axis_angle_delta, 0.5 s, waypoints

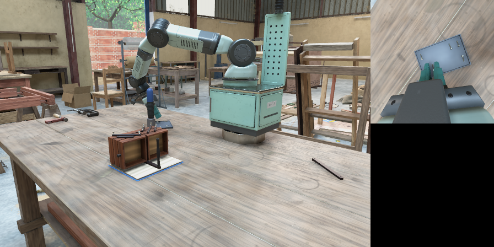R 116 -476 47, -33 33 -88, 70 72 0, 12. Camera 1030 668 389, -68 -69 -26, -71 70 -1

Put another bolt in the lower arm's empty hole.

position: 0.2 -0.2 -1.6; rotation: 0.65 0.73 0.22 21.6
